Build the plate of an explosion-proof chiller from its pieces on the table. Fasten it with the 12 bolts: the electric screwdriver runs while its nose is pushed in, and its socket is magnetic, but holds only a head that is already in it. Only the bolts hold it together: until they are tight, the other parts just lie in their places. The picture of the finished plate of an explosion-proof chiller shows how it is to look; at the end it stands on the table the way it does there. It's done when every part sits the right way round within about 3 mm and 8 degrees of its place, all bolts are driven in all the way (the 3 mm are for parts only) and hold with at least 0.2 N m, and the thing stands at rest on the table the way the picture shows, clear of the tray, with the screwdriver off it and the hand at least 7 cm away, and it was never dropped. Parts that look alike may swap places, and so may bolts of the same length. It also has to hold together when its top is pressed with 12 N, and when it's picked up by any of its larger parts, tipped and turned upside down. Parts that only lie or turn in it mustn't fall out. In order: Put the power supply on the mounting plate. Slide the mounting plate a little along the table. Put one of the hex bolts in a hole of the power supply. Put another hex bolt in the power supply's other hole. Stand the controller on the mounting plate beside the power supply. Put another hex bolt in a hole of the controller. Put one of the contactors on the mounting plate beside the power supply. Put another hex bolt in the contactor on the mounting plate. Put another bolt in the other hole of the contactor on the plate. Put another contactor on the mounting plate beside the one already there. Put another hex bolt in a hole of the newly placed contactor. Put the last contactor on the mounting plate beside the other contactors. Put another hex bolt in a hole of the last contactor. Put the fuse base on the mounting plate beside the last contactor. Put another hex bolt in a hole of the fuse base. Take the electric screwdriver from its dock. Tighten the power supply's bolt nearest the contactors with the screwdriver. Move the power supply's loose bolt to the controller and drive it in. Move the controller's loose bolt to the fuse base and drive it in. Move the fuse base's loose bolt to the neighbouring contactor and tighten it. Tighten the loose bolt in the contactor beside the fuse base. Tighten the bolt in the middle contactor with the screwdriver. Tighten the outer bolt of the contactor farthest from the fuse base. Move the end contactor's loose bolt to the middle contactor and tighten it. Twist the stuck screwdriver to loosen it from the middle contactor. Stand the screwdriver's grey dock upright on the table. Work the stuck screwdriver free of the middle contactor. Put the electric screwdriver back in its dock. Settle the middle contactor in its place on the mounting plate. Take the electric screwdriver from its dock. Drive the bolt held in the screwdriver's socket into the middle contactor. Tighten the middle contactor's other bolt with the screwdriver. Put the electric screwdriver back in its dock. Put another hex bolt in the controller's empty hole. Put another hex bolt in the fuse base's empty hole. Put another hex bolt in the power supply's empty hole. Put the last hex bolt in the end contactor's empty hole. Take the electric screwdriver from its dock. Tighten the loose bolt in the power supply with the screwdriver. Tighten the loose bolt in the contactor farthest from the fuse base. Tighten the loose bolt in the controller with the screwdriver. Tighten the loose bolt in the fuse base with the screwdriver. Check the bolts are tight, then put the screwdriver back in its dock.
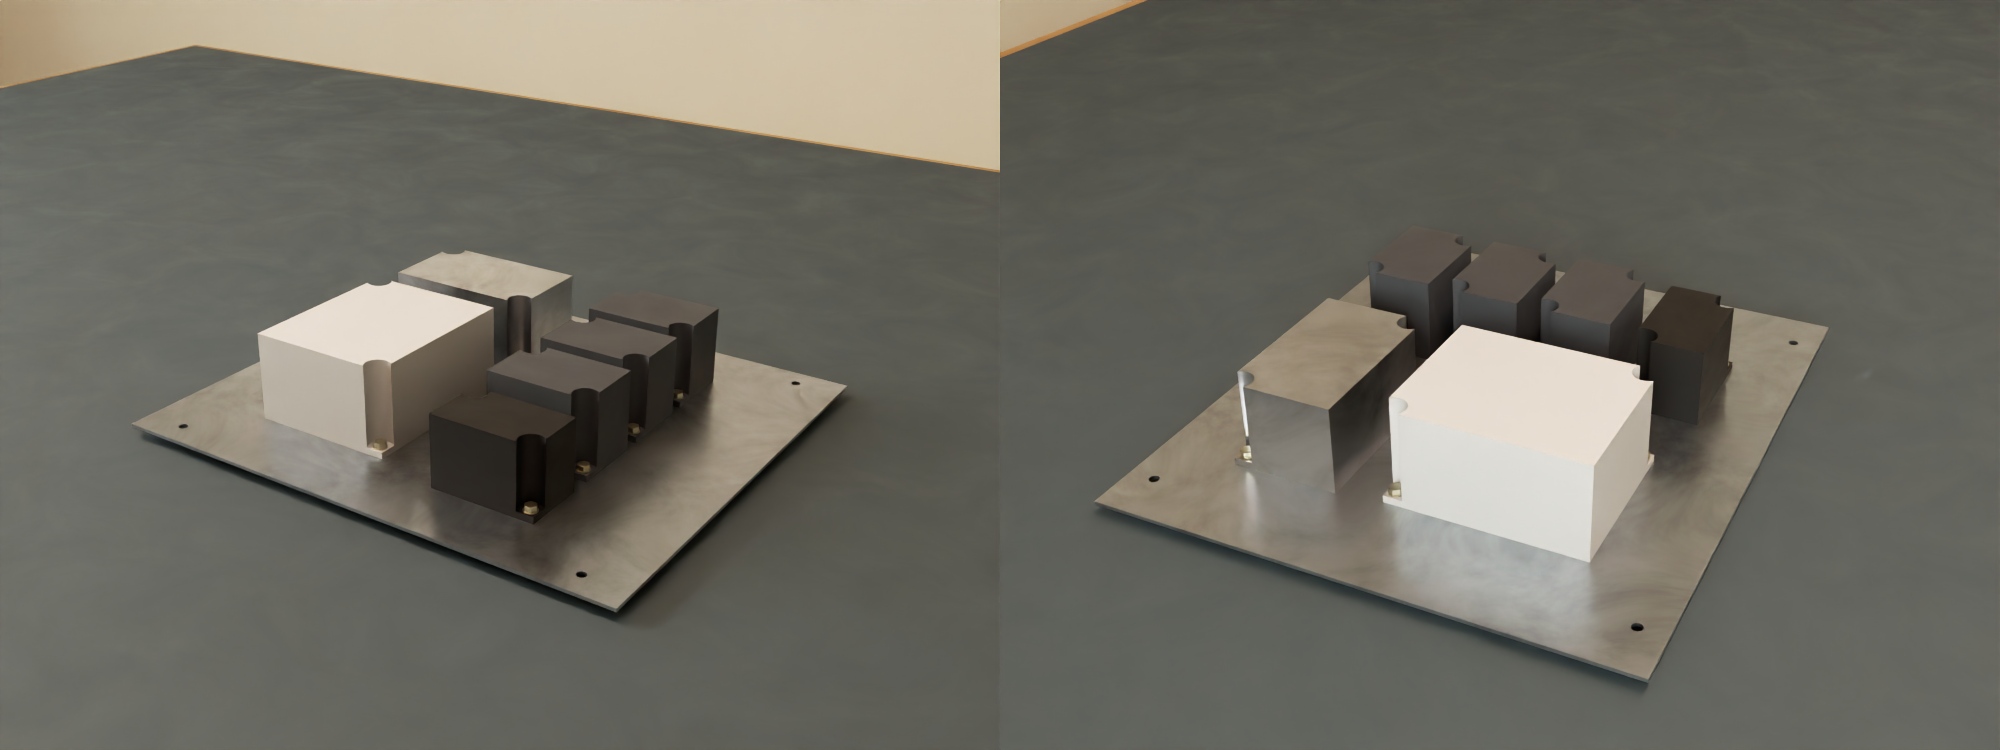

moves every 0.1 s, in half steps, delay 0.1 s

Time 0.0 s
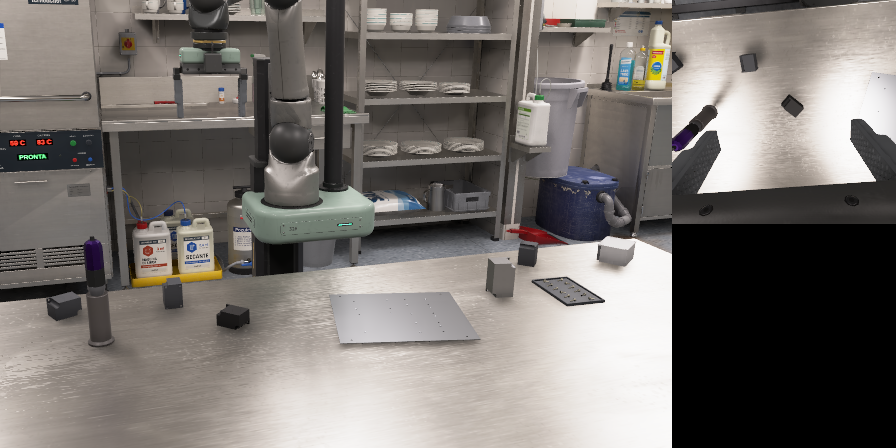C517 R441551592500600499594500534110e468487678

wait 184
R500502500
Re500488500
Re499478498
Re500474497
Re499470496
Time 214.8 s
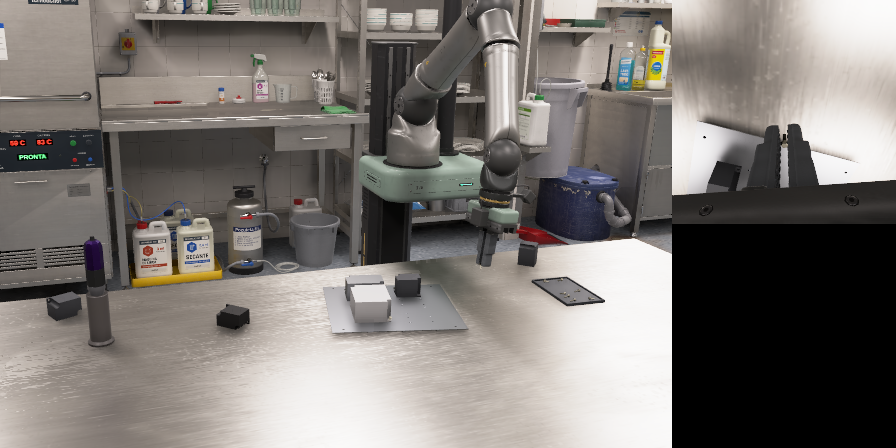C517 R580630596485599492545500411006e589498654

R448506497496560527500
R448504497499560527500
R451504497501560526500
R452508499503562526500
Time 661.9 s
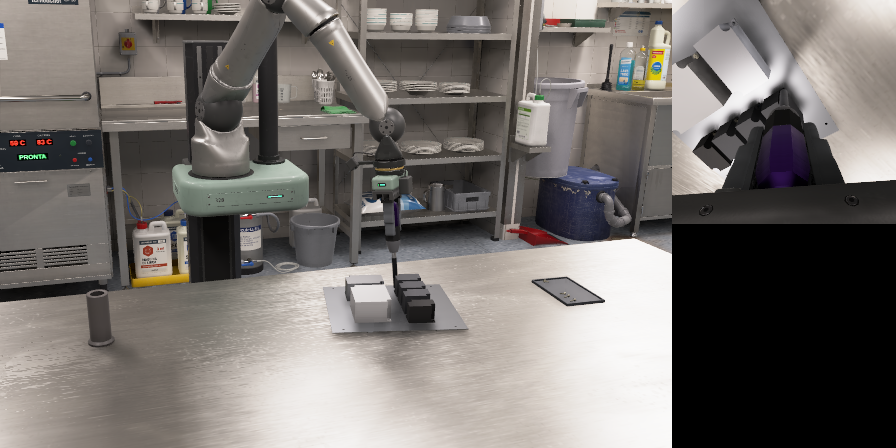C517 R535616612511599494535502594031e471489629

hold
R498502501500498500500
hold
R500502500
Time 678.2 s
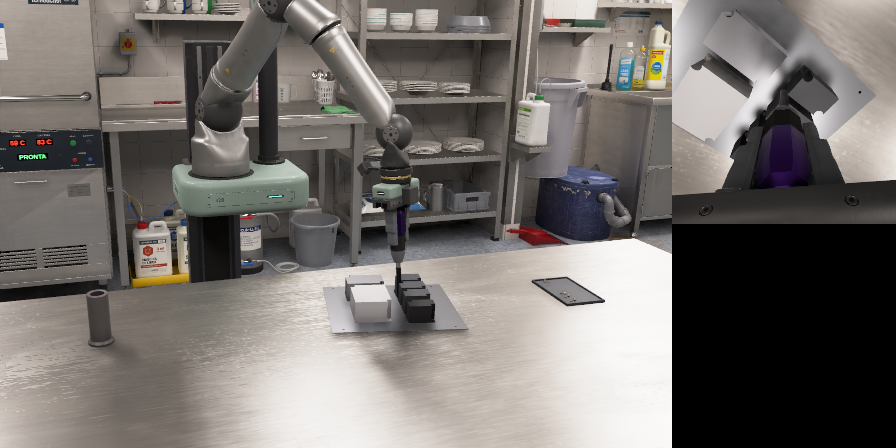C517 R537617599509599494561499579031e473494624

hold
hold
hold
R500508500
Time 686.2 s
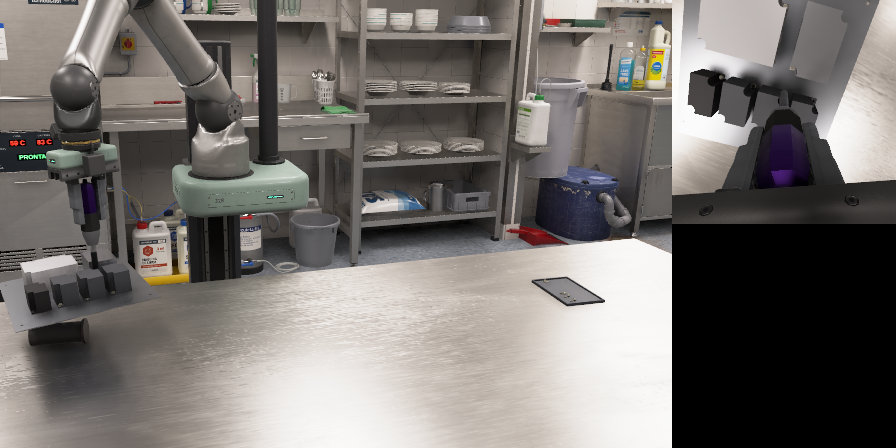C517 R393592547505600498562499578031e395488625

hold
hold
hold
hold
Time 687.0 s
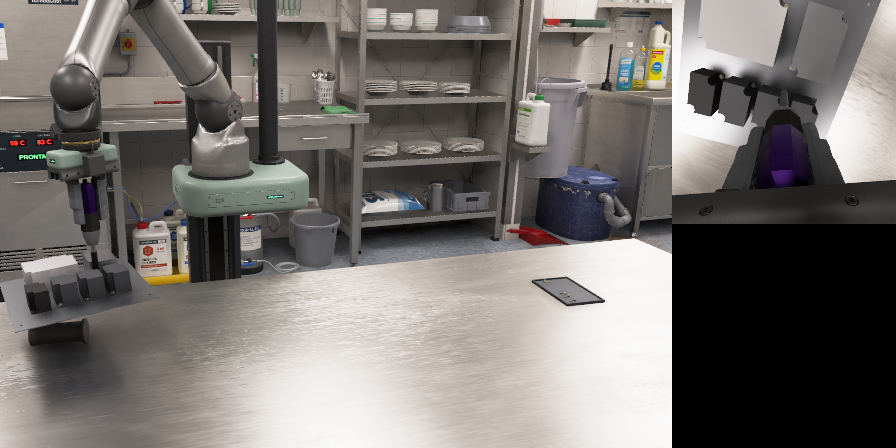C517 R393592547505600497562499579031e395488625

hold
hold
hold
hold
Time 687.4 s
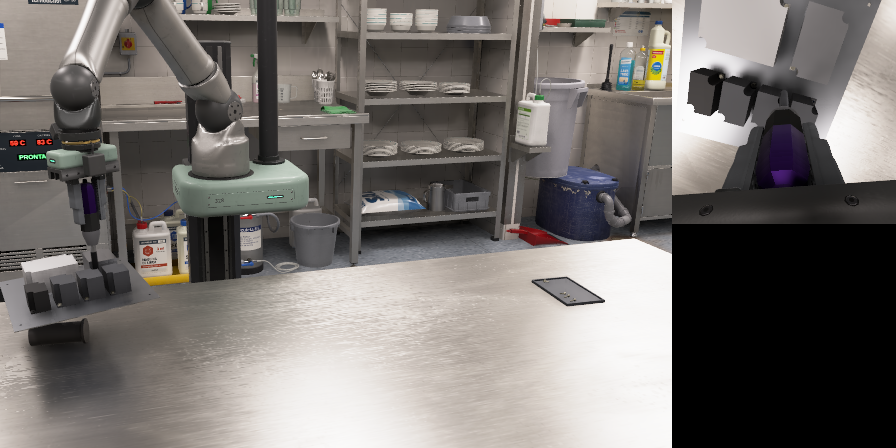C517 R393592547505600498562499579031e395488625

hold
hold
hold
hold
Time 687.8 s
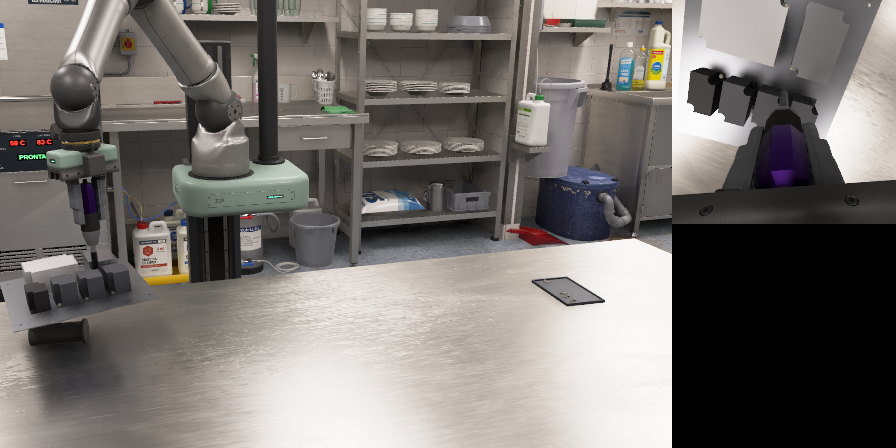C517 R393592547505600498562499579031e395488625

hold
hold
hold
hold
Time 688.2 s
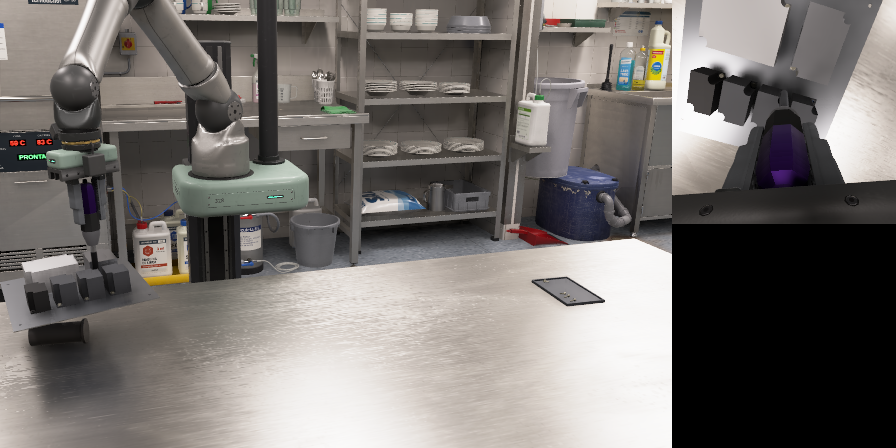C517 R393592547505600498562499579031e395488625

hold
hold
hold
hold
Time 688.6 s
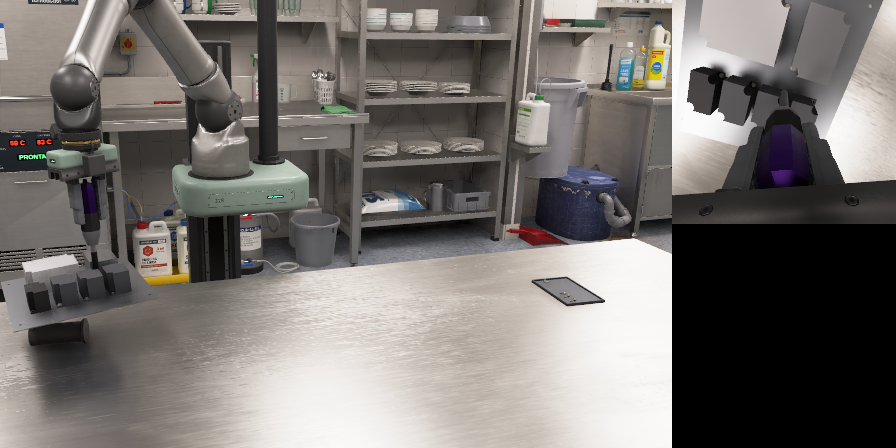C517 R393592547505600498562499579031e395488625

hold
hold
hold
hold
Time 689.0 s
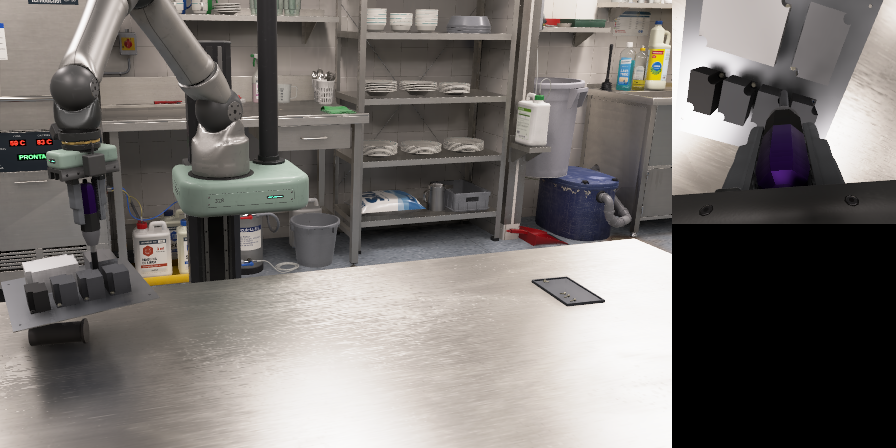C517 R393592547505600498562499578031e395488625

hold
hold
hold
hold
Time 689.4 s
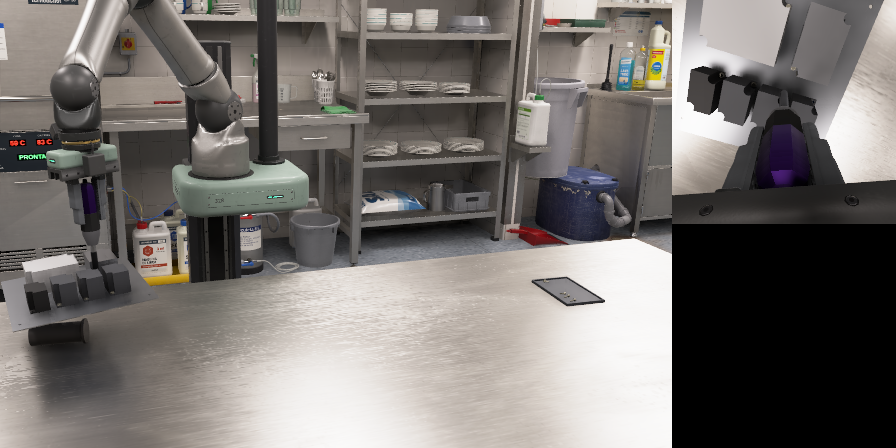C517 R393592547505600498562499579031e395488625

hold
hold
hold
hold
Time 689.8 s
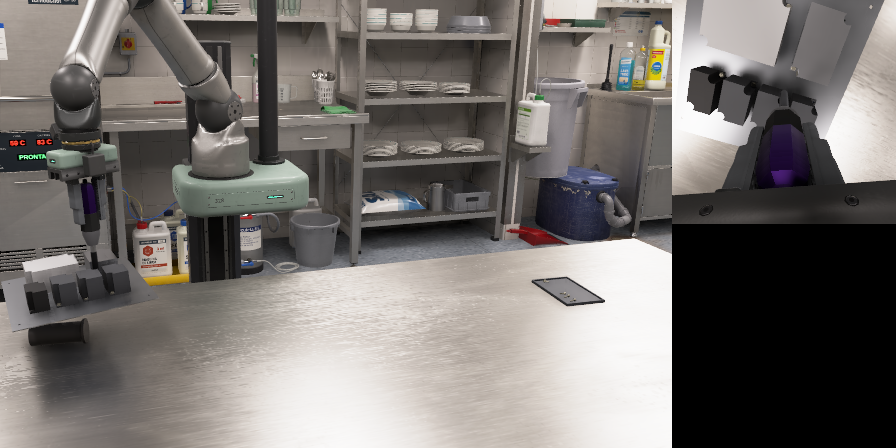C517 R393592547505600498562499578031e395488625

hold
hold
hold
hold
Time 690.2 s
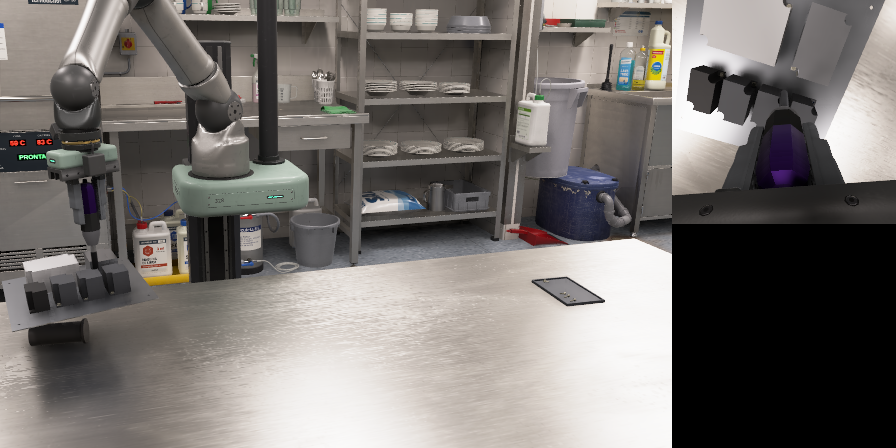C517 R393592547505600498562499579031e395488625

hold
hold
hold
hold
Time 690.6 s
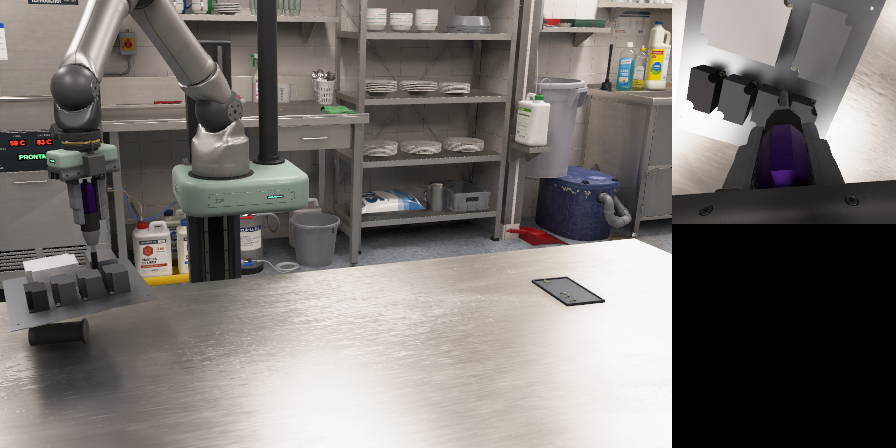C517 R393592547505600498562499579031e395488625

hold
hold
hold
hold
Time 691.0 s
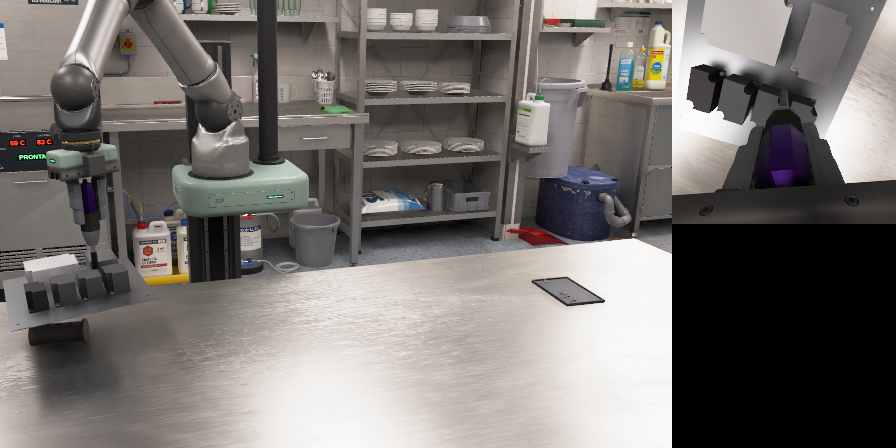C517 R393592547505600498562499578031e395488625

hold
hold
hold
hold
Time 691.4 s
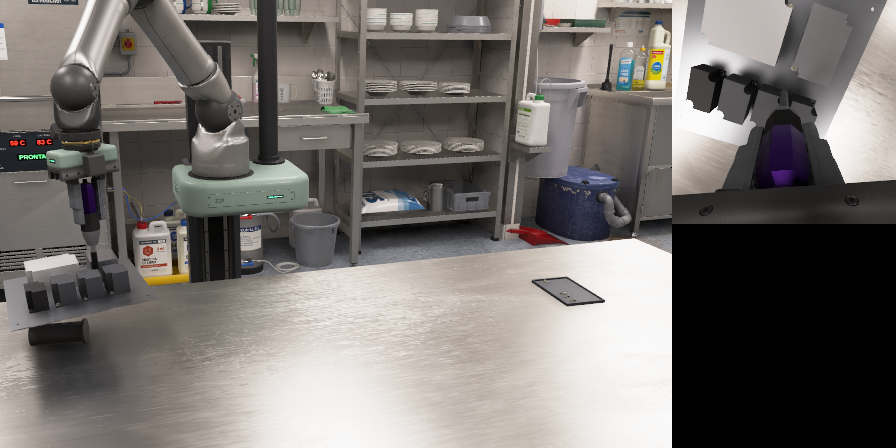C517 R393592547505600498562499578031e395488625

hold
hold
hold
hold
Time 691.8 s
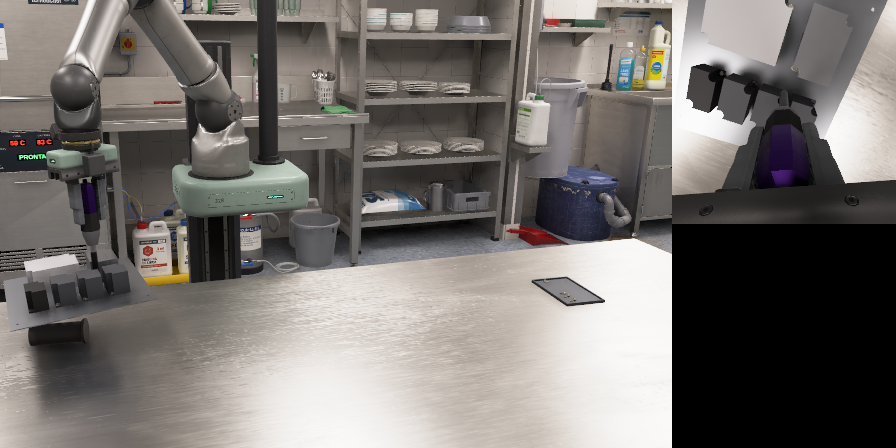C517 R393592547505600497562499578031e395488625

hold
hold
hold
hold
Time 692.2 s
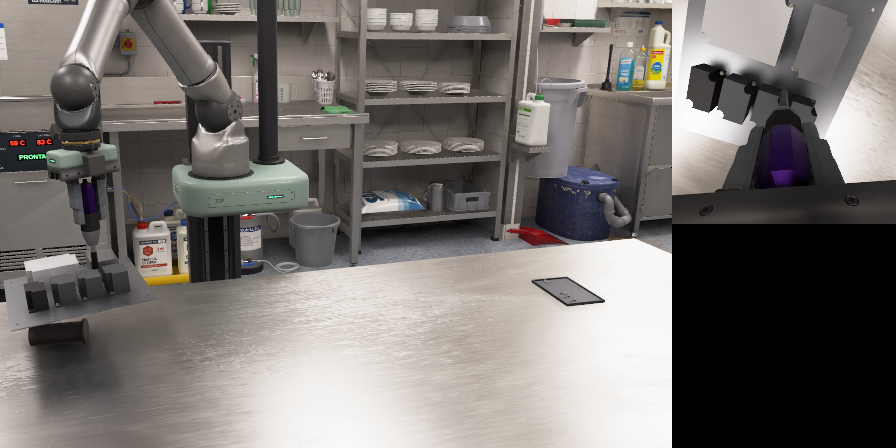C517 R393592547505600497562499579031e395488625

hold
hold
hold
hold
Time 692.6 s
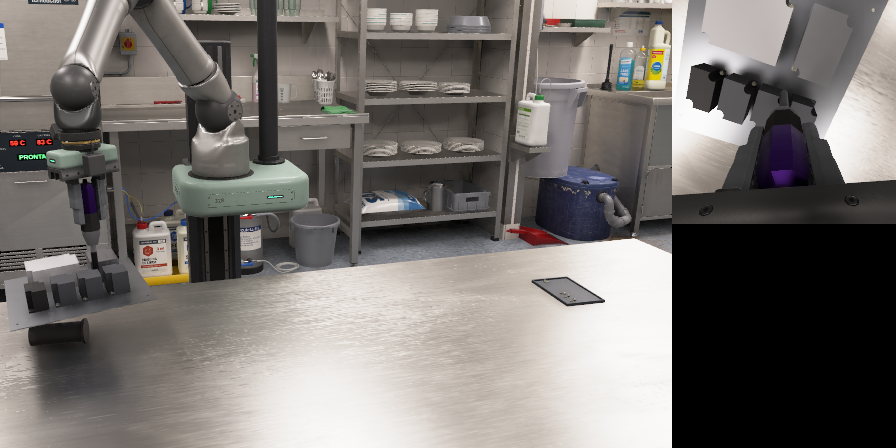C517 R393592547505600497562499578031e395488625

hold
hold
hold
hold
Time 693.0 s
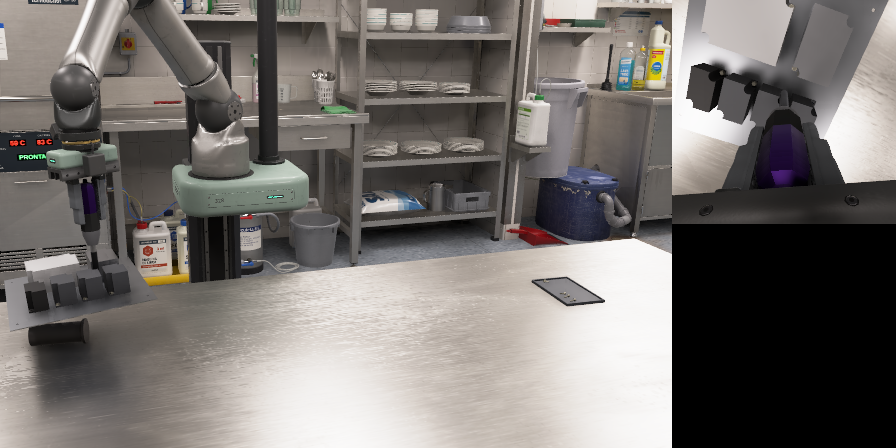C517 R393592547505600497562499578031e395488625

hold
hold
hold
hold
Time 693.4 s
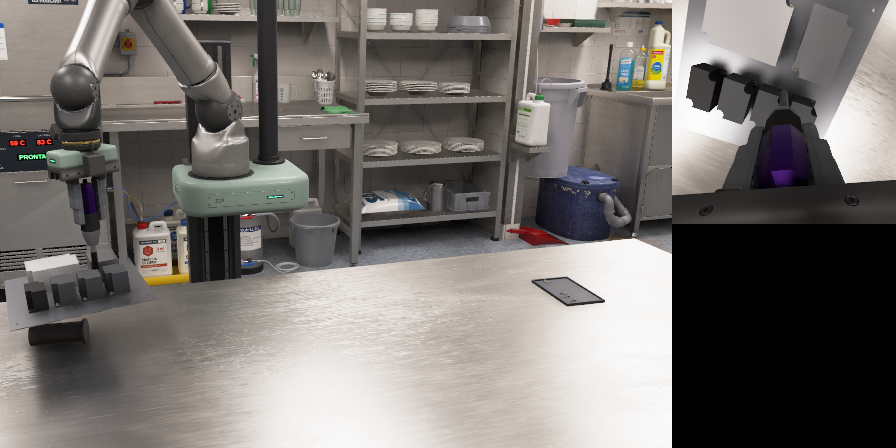C517 R393592547505600497562499579031e395488625

hold
hold
hold
hold
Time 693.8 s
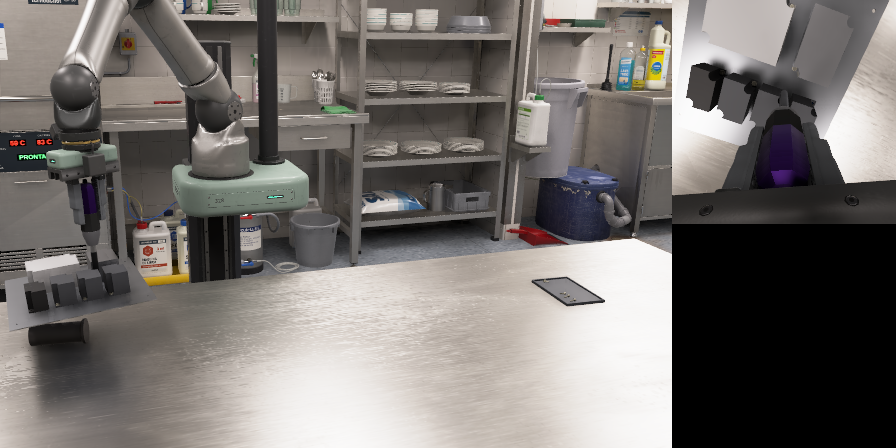C517 R393592547505600497562499579031e395488625

hold
hold
hold
hold
